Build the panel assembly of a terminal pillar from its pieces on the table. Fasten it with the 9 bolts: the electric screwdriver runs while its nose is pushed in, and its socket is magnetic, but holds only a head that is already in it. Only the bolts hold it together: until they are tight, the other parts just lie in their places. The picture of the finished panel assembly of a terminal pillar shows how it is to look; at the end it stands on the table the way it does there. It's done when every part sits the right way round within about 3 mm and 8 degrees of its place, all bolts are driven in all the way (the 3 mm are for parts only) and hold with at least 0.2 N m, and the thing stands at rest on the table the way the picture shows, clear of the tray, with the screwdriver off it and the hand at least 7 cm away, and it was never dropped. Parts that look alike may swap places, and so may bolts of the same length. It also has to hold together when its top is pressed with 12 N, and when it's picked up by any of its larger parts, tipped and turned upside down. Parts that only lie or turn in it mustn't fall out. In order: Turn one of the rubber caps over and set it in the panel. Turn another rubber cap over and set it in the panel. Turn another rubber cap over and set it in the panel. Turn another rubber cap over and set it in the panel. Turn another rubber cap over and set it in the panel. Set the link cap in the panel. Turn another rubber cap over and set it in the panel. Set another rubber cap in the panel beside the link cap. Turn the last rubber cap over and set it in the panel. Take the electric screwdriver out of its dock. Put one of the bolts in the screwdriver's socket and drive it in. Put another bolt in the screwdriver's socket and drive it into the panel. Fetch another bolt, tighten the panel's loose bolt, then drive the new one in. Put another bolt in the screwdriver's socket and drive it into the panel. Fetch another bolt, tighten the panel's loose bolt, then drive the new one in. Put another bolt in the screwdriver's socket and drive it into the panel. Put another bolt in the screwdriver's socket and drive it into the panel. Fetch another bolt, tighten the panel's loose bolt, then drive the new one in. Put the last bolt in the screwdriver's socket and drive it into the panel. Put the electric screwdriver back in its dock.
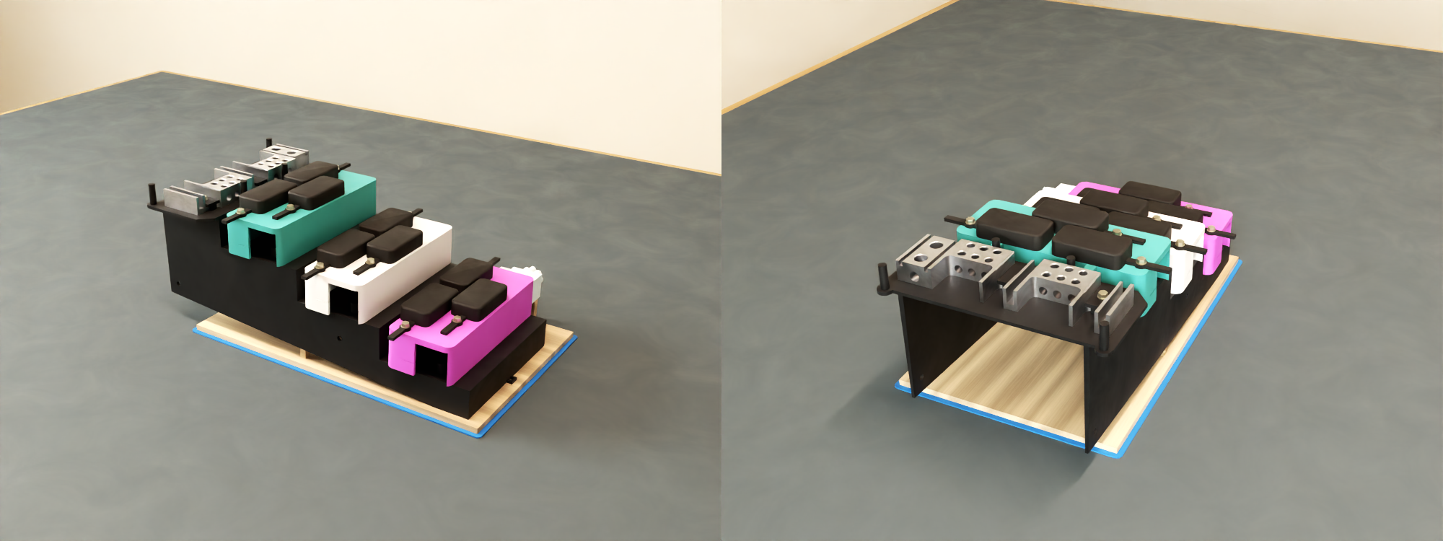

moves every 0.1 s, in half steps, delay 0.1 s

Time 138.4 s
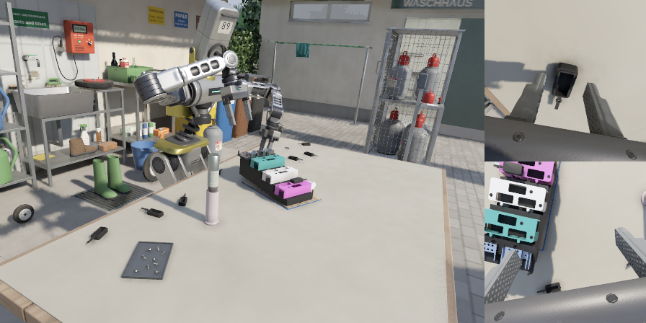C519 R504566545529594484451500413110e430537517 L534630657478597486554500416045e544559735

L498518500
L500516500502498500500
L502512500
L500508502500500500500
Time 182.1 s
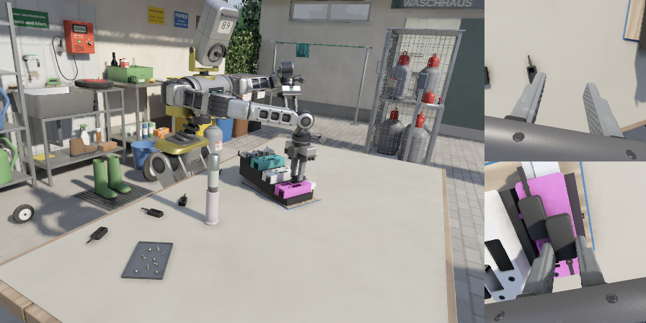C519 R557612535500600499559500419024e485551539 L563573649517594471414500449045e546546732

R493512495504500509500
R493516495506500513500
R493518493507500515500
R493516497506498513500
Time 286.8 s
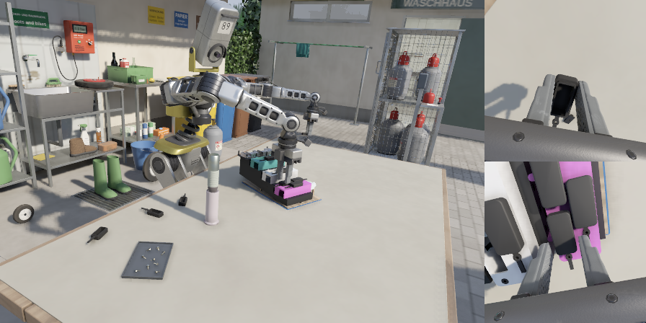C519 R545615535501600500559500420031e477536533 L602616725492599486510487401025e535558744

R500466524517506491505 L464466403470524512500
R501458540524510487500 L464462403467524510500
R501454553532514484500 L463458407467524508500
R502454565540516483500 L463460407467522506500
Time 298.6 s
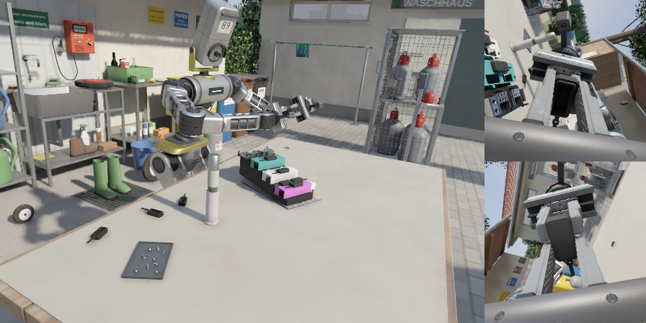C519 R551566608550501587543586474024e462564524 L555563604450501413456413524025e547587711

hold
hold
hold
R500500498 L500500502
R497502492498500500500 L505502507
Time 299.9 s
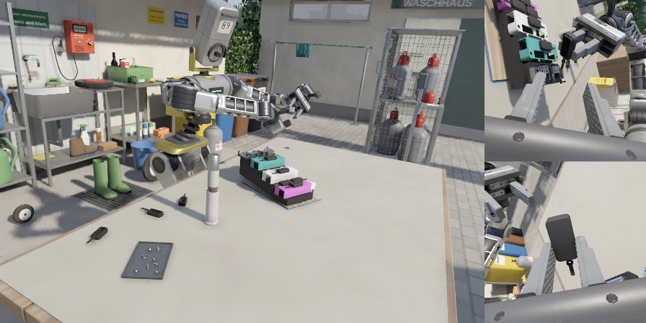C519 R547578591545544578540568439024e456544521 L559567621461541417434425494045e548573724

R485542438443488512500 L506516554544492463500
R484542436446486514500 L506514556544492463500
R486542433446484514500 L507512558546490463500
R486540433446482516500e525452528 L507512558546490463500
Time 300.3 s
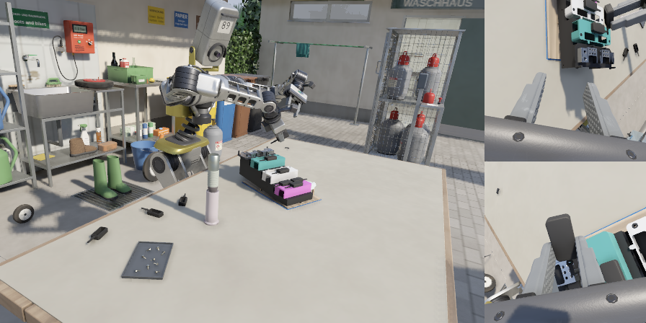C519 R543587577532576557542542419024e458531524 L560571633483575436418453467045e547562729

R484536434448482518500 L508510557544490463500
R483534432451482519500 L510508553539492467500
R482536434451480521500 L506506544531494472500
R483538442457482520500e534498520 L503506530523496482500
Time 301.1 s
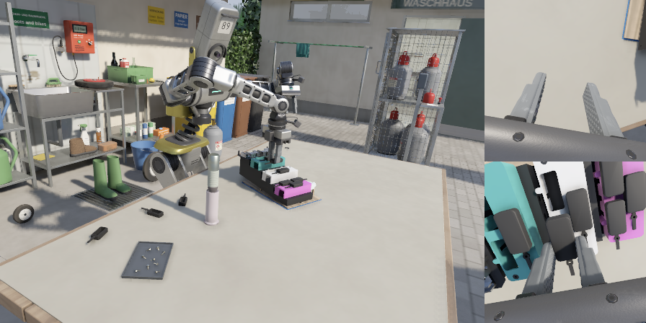C519 R537604552501600503558501419024e470524532 L562573649517594471414500449045e549555728

R496520501
R498510502
R500502502500500500500
hold
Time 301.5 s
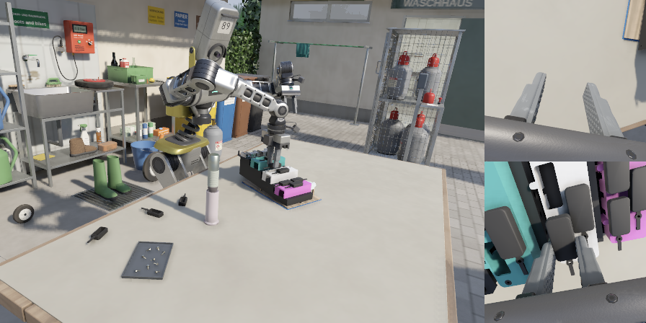C519 R536607552500600500559500419024e472525533 L562573649517594471414500449045e549555728

hold
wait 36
R495504497503500508500
R489510496505500515500
R489514498505500515500
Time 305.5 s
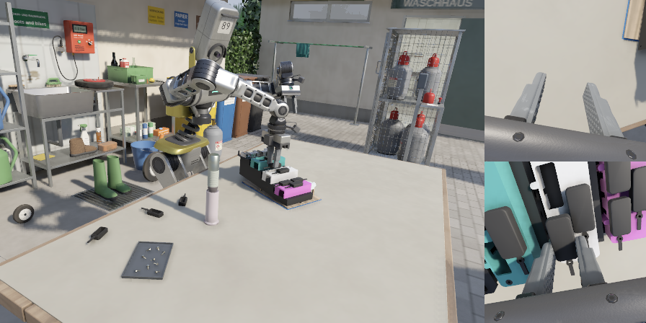C519 R536607551497600501559502419024e472526533 L562573649517594471414500449045e549555728

R492514499504498511500
R494512499503500508500
R498510500
R502504502
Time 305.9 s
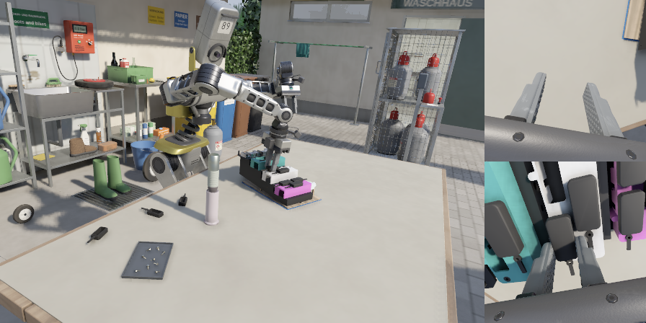C519 R534610551488599505558511419024e475529534 L562573649517594471414500449045e549555728

R505502505
R507502507
R507502507
R507502505502500498500
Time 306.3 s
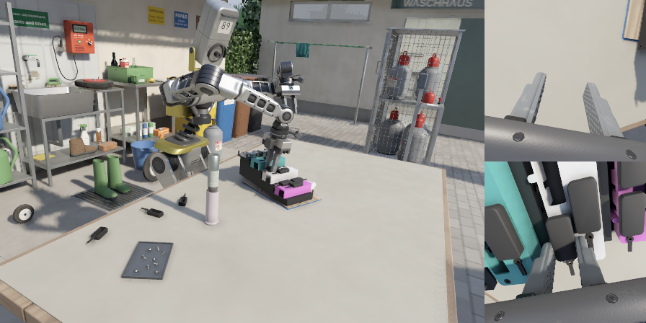C519 R534611552488599504558511419024e476529534 L562573649517594471414500449045e549555728

R507504505505500493500
R507506505506500491500
R507506503504500491500
R506506501
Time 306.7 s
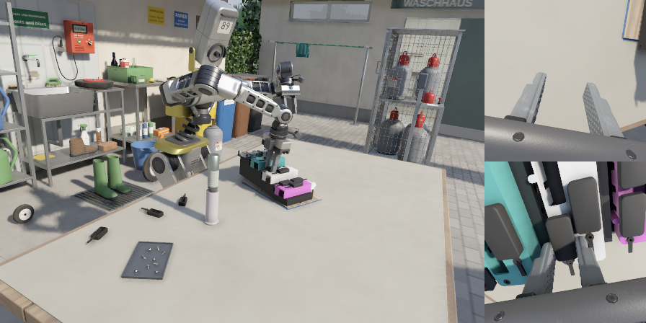C519 R534611551490599506558511419024e474530533 L562573649517594471414500449045e549555728

R508506497501500496500
R507504495
R507504493499502496500
R506506491495502493500
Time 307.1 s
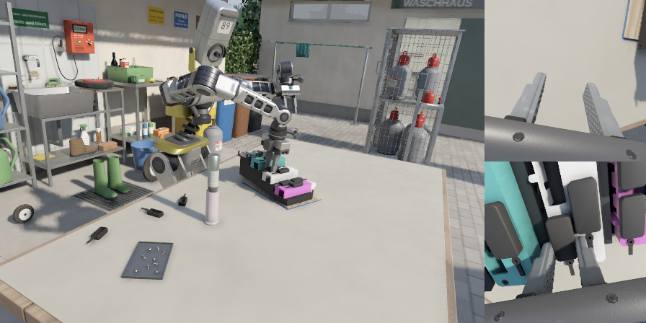C519 R534611551492599508559511420024e473530532 L562573649517594471414500449045e549555728

R506506491492500491500e491500494
R506506491490502492500
R505508493493504493500e495506493
R503508495493504495500
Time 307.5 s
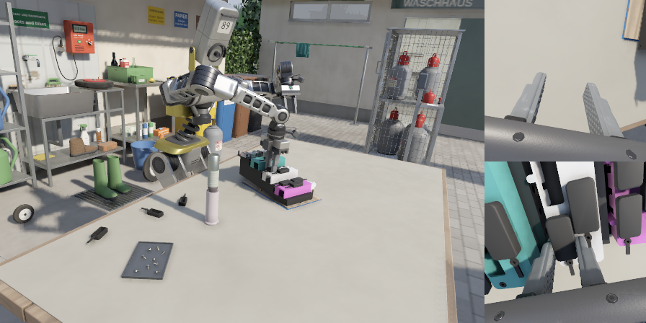C519 R534611551496600505559506420024e472530531 L562573649517594471414500449045e549555729

R501508496493502495500
R500508498493500495500
R500508498495500497500
hold
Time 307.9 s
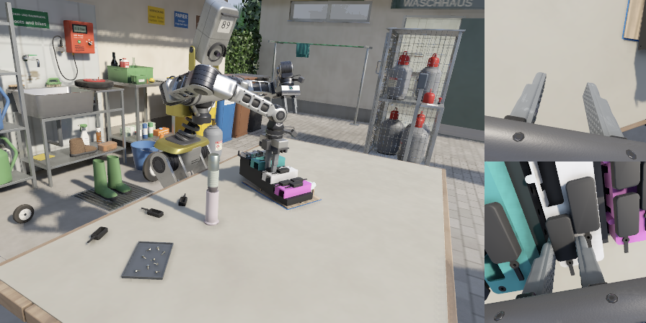C519 R534612551499600500559500419024e471530530 L562573649517594471414500449045e549555729

hold
R500508498
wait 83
R500508498500500498515
R500508498500500498507
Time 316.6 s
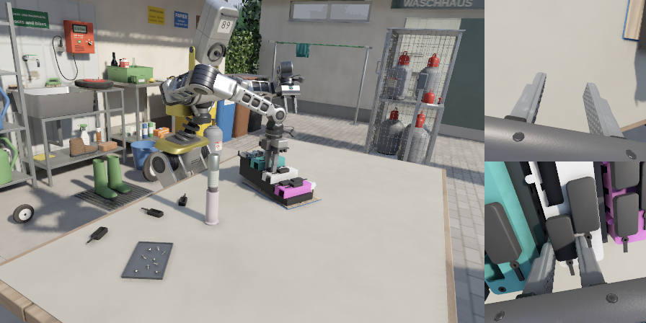C519 R534612551500600499559499419024e471529530 L562573649517594471414500449045e549555729

hold
R498504502
R498502502 L501504504500502500500
R498494502 L502510512498506500500
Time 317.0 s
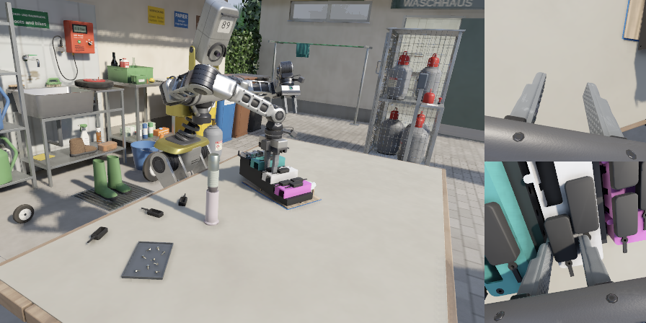C519 R534612551501600499559498419032e470529530 L562573649517594471414500449045e549555729

R498488502500500502500 L503518526496510503500
R500484502 L506528542494516503500
R500484502 L508540555492522501503
R498482500 L510550567488528502500
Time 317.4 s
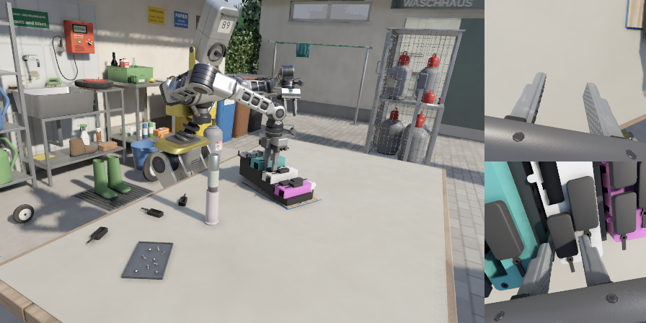C519 R534610551500600499559499419031e470528530 L563578656513593466409497458045e542554737

R494476499500504498504 L512554575486532503494
R485466497501510494500 L512556579486532503500e409454557
R475456494501516492500 L513558581484532501500
R460446491502524487500 L512562579484530499500
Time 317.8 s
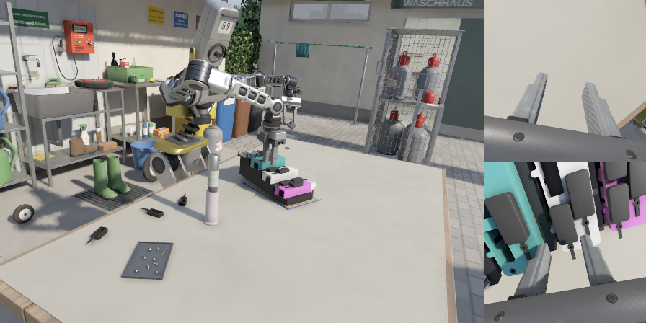C519 R532603551503600499554498416035e466526529 L565591673501589455402492481042e522546753

R452438491503530483503e414466477 L514564579484530499500
R441436490507534480500 L512562577484530499500e483498507
R437434489507536480503 L510560577483530497497
R435434491509538480500e390514479 L508558576481530495500
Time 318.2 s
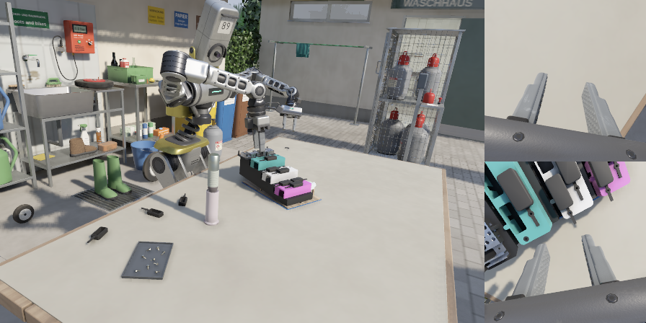C519 R520590549517599500533494406041e448520525 L568604690490582444400491504042e513541756

R440438493511536482500 L510558575481528495500
R446448494509530484500 L511558571483526495500
R457458496508524488503 L509556561485522495500
R469472496507516493500 L506550542487516496500
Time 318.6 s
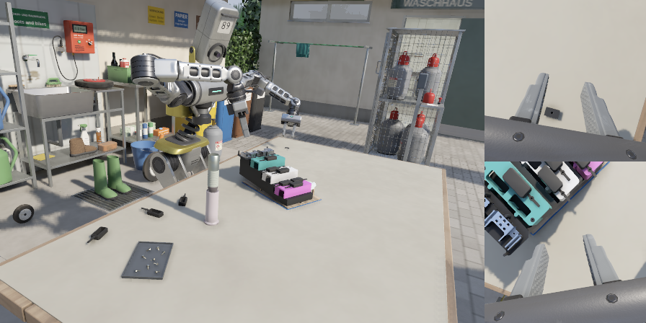C519 R507577547531595501508498400044e425524521 L570617706481574436403496525039e516544756

R481484495503510495500 L504542524491510498500
L502534510498506498500
L501524504
R500500500
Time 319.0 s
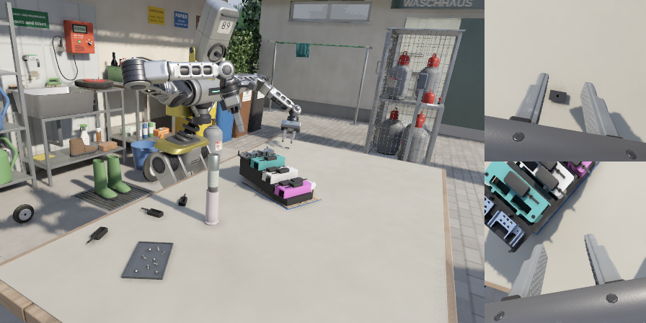C519 R504573547534594500501500400044e418528521 L571626711477571433405499532039e522548753

hold
hold
hold
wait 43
L500500500500500500503
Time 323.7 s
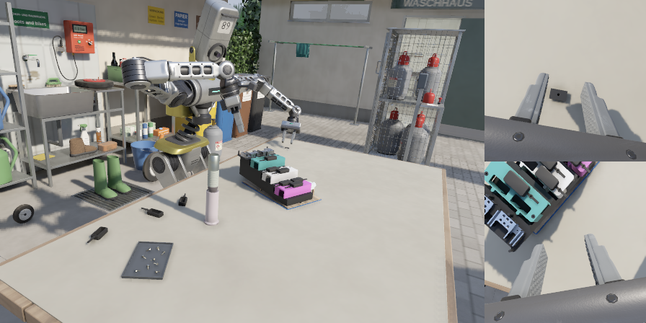C519 R504573547534594501501500400044e418528521 L571626711478571433405499531039e522549753

L502504500
L502510498500500500492
L502518498
L502522500500498500495
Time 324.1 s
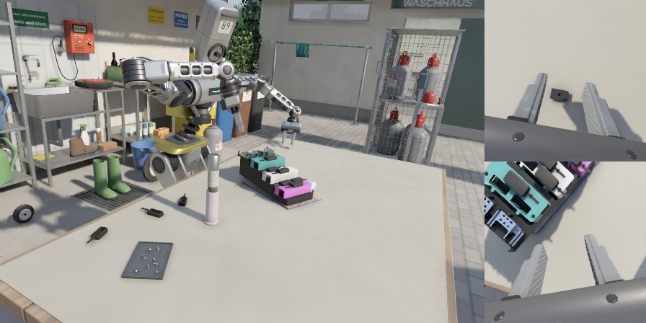C519 R504573547534594501501500400044e418528521 L571627711478571433405500531037e523549753

L502524498
L502522498
L502518498
L502514500
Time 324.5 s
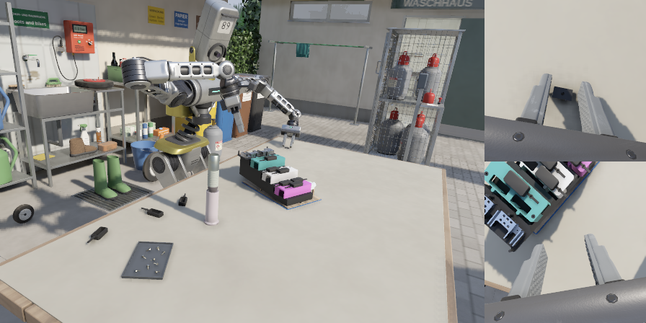C519 R504573547534594501501500400044e418528521 L571632710478571433405499531032e525551752

L500510500
L498508500500500500503
L498508500500500500503
L498508500500500500497
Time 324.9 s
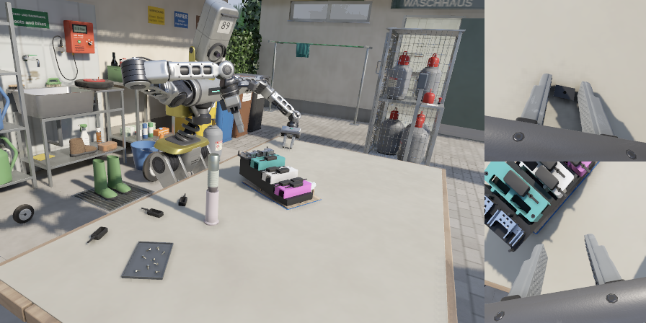C519 R504573546534594501501500400044e418528521 L572633710478571433405500531034e525552751

hold
hold
L500508498
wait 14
L500504500
L500498500
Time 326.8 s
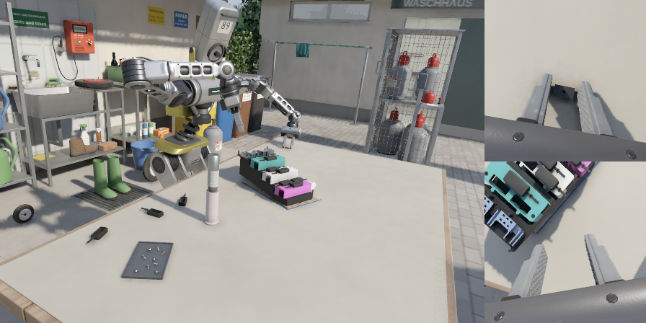C519 R504573546534594501501500400044e418528521 L571633710478570432405500531032e525552751

L498494500
hold
hold
hold
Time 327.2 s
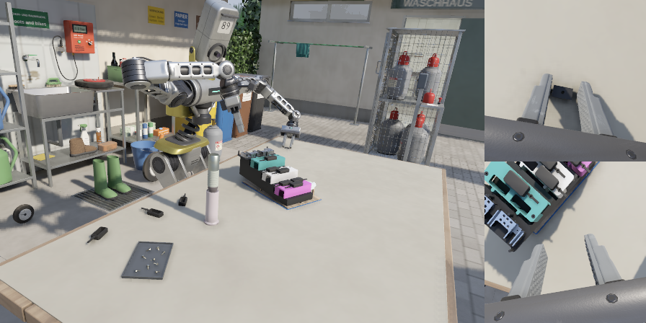C519 R504573547534594501501500400044e418528521 L571633710478571433405500531031e525551752

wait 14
L500500500500500500469
hold
hold
hold
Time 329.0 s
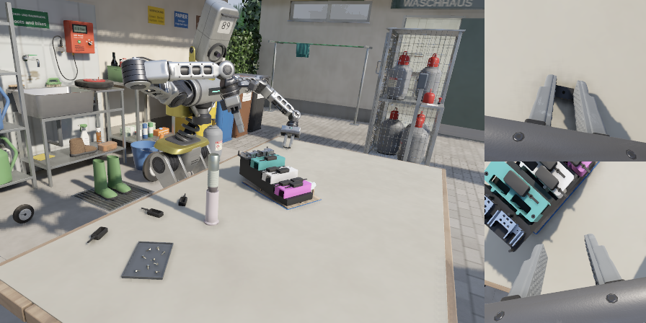C519 R504573547534594501501500400044e418528521 L571633710478571433405500531022e525551752

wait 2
L500498500
L502490500
L500482498
L496474491
L490468479500502500500
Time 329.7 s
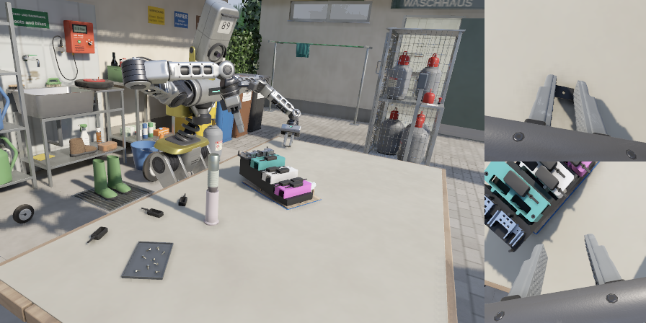C519 R504573547534594501501500400044e418528521 L571630710478571433405500531022e524551752

L479464461500504500500
L470464447500506500500
L463470432500506500500
L457474422500508500500
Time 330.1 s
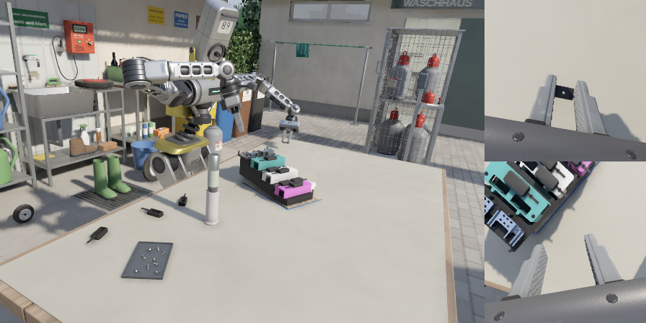C519 R504573547534594501501500400044e418528521 L566622700476571434406500534022e520547754

L455476419500508500500
L456478417500508500500e498506502
L456480417500508500500
L457482418500508500500
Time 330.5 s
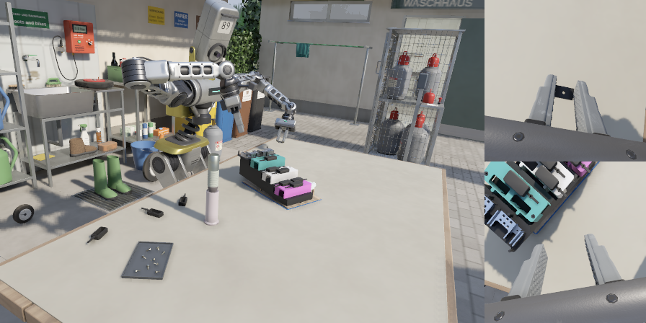C519 R504573547534594501501500400044e418528521 L556617682473572436408500539022e518546755

L457482418500508500500
L459480418500508500500
L459478418500508500500
L458478416498508500500
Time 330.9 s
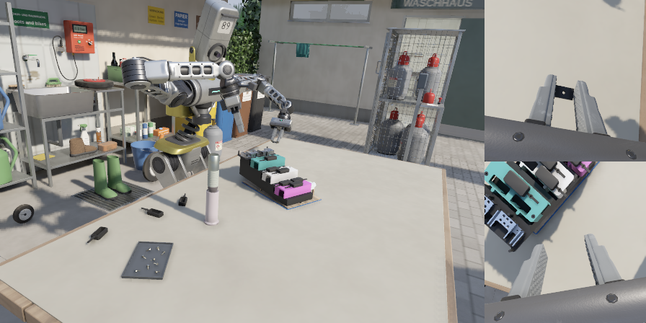C519 R504573547534594501501500400044e418528521 L547613664469572438411500545022e523549753

L454478415498508500500
L452478415500508500500
L456478415500506500500
L462480413500506500500
